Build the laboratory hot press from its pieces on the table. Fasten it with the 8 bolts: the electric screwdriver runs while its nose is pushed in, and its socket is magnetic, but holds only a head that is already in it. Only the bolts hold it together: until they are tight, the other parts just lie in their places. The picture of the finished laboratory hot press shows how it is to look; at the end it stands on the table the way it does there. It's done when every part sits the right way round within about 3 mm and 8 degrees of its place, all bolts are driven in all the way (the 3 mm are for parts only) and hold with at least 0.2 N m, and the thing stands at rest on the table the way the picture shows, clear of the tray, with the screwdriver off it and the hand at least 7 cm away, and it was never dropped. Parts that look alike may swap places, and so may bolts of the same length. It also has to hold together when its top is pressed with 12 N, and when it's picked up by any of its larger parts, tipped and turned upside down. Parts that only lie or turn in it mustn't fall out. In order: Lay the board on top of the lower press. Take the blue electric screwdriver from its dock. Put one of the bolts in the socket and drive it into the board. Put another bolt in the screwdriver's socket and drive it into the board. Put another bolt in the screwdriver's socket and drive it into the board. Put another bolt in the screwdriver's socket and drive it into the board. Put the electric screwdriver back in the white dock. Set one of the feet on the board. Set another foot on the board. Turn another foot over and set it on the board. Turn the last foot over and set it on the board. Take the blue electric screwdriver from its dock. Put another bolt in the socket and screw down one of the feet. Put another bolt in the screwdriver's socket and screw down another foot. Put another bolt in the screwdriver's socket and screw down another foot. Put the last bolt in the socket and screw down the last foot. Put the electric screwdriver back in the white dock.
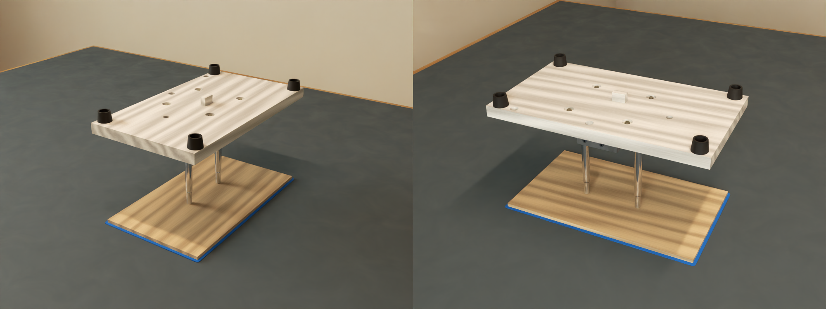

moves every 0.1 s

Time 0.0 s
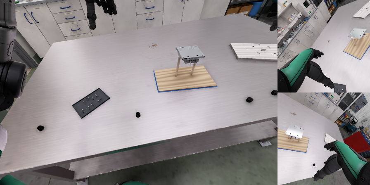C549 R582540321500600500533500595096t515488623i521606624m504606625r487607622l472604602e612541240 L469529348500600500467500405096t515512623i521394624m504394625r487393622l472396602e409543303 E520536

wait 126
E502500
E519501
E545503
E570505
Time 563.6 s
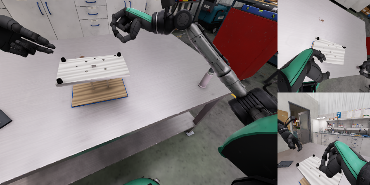C548 R483546354425564484446455571005t517533606i518561607m506545563r490542557l478541552e589569301 L436548335590544504538430439042t515482624i524424626m507424625r490460566l479461559e400560248 E476539

R455502500496505514500 L513497517496488486500
R461502501496505512500 L514497516497488486500
R469502500497504510500 L515496515498488486500
R477501500499503507500e483510499 L516496514499488486500
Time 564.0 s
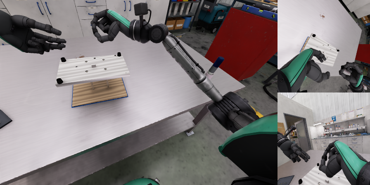C548 R464546355413547486460451578005t518533606i518561607m506545563r490542557l478541552e577577302 L443546343595523520531419451042t515482624i524424626m507424625r490460566l479461559e405563251 E476539

R483501499499503505500 L517497513500487486500
R491499499 L518499512501488487500
L518501511502489488500
L518500509502492491500
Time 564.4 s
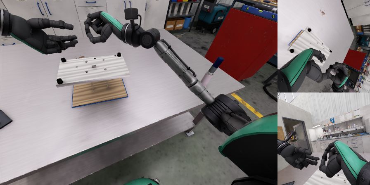C548 R459547353411543487464450579005t518533606i518561607m506545563r490542557l478541552e573579300 L450545347593505537523414455042t515482624i524424626m507424625r490460566l479461559e409571248 E476539

L518500508502495495500
L516500507
L514500506
L511500504
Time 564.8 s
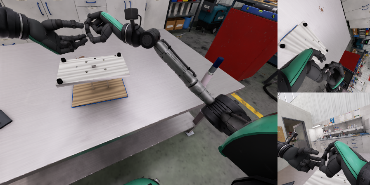C548 R459547353411543487465450579005t518533606i518561607m506545563r490542557l478541552e573580300 L456545351591500541521414454042t515482624i524424626m507424625r490460566l479461559e412573249 E476539

Rt500504498 L508500503
L505499502
hold
hold
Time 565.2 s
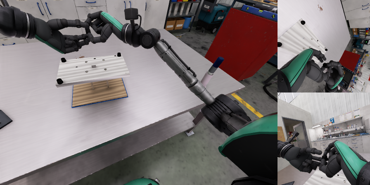C548 R459547353411543487465450579005t518533606i518561607m506545563r490542557l478541552e573580300 L459545352591500541521414454042t515482624i524424626m507424625r490460566l479461559e413573250 E476539

hold
hold
hold
L500500499
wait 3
Rt500503499
hold
hold
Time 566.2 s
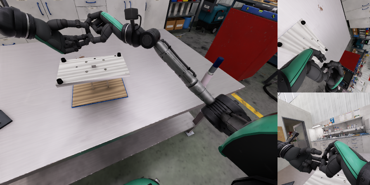C548 R459547353411543487465450579005t518533606i518561607m506545563r490542557l478541552e573580300 L459545352591500541521414454042t515482624i524424626m507424625r490460566l479461559e413573250 E476539

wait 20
Lt500498501i500503500m500503500
L501499500t500499500i500501500m499501500
L501499501t500494499i500504499m499503499r500500499l500499499
L501499501t500491499i500505499m500504499r500500497l501500497
Ll501500497
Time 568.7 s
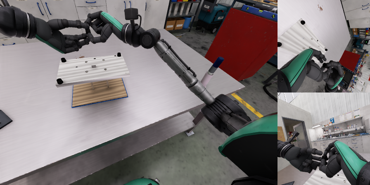C548 R459547353411543487465450579005t518533606i518561607m506545563r490542557l478541552e573580300 L459545352591500541521414454033t515476624i524429625m506428625r490460564l479461558e414572251 E476539

Lt500495500i500503500m500503500r500500497l501500497
Lt500496499i500503500m500504500r500500497l500500498
Lt500496499i500503500r500500497l500500498
Li500503500m500503500r500500497l500500498
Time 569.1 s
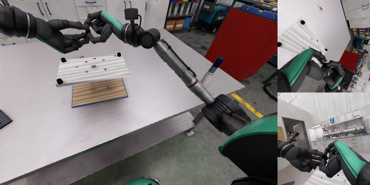C548 R459547353411543487465450579005t518533606i518561607m506545563r490542557l478541552e573580300 L459545352591500541521414454023t516470623i524432625m506432624r490460561l479461555e414572251 E476539

Lt500497500i500503500m500503500r500499497l500499498
Ll500499498
Lt500497500i500502500m500502500r500499498
Lt500499500r500499499l500499499
Lt500498500i500503500m500502500r499499499
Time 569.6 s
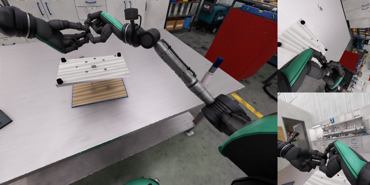C548 R459547353411543487465450579005t518533606i518561607m506545563r490542557l478541552e573580300 L459545352591500541521414454014t516466623i524436625m506436624r490458557l479459552e414572251 E476539

Ri501495498 Lt500498500m500503500r499499499
R500500500 Lt500497499i499503499m500503499r500499499l500499499
Lt500497499i499503499m500503499r500499499
Ri501496498
hold
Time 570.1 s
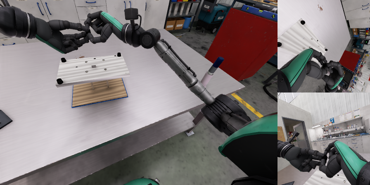C548 R459547353411543487465450579005t518533606i518560607m506545563r490542557l478541552e573579300 L459545352591500541521414454012t516465623i523438625m506437624r490457556l479458551e414572251 E476539

Rm500500501
hold
hold
Ri500497499r500500501
Rl500500501
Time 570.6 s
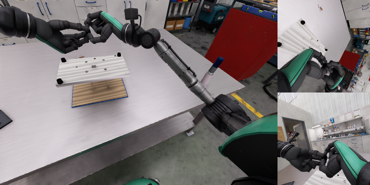C548 R459547353411543487465450579005t518533606i518561607m506545564r490542557l478541552e573579300 L459545352591500541521414454012t516464623i523438625m506437624r490457556l479458551e414572251 E476539

Rm500500501
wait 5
Rt500503499
Rl501499500
Rm500499501
Li500503500
hold
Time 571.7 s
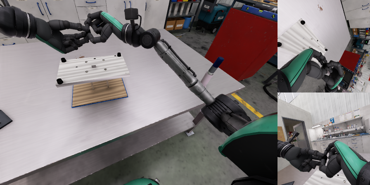C548 R459547353411543488465450579005t518533606i518561607m506544566r490542558l479541553e573579300 L459545352591500541521414454012t516464623i523438625m506437624r490457556l479458551e414572251 E476539

Rr500500501
Lt500497500m500503499
hold
hold
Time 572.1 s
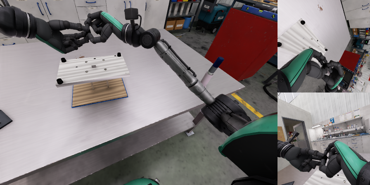C548 R459547353411543488465450579005t518533606i518561607m506544566r490542559l479541553e573579300 L459545352591500541521414454011t516464623i524438625m506437624r490457556l479458551e414572251 E476539

Rt500502499i501498499 Lt500496499i500504499m500504499
Rt500501500i500499500
Rt500499500i500501500
Rt500498500i499501500
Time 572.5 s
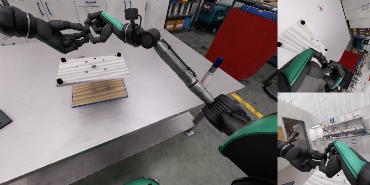C548 R459547353411543488465450579006t518532606i518561607m506544566r490542559l479541553e573579300 L459545352591500541521414454011t516464623i524438625m506438625r490457556l479458551e414572251 E476539

Rt500497500i500502500
Rt500497500i500503500
Rt499494500i499507500m500500502r500499502l500500502 Lt500495499
Rt499492500i498511500m500500505r500498503l500500503
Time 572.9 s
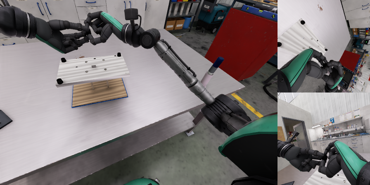C548 R459547353411544487464450579012t517528606i518565607m506544566r490542559l479540553e573580300 L459545352591500541521414454011t515465623i524439625m506438625r490457556l479458551e414572251 E476539

Rt499493500i499508500m500500506r500498504l500499503
Rm500500505l500500503 Lt501494498m500504499
Ri500501500m500500503r500500502l500500502 Li499504499
Rm500500502r500500502l500500502
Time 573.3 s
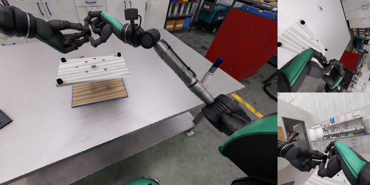C548 R459547353411543487465450579023t516521606i517573607m506544573r490540563l479540557e573580300 L459545352591500541521414454011t516464623i524439625m507438625r490457556l479458551e414572251 E476539

Rr500500502
Rr500500502l500499502 Li499503499
R504499502
R516500507
R529501510501499499500 L498500499500501500500
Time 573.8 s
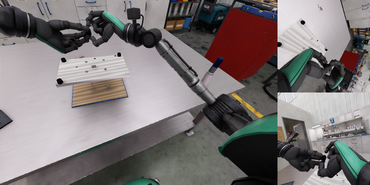C548 R461547354411544488465450579023t516521606i517573607m506544574r490540566l478539560e575579300 L459545352591500541521414454011t516465623i524439625m507439625r490457556l479458551e414572251 E476539

R540503506502498496500 L492499496499503501500
R545506500503497494500 L488499495498506503500
R546508493504496494500 L490499496498512505500
R545510489505496493500 L495500499498516506500
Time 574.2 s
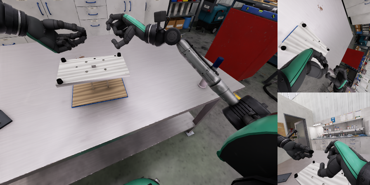C548 R480549355414550487459449576023t516521606i517573607m506544574r490540566l478539560e590575294 L455545350595505532520413454011t516465623i524439625m507439625r490457556l479458551e412569252 E476539

R545511486506497491500 L499501501499518506500
R542511486508497488500 L502501502500518506500
R535509486509497486500 L503502501501518506500e502474514
R529507487510497485500 L504503501502518505500e501472512
